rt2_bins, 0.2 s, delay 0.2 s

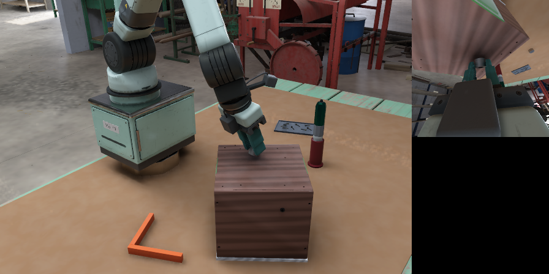R 445 -46 218, 10 37 -92, -97 26 0, 25. Camera 890 -694 634, -61 66 -45, 75 66 -4

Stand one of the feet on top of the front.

0 129 127 126 152 122 128 255
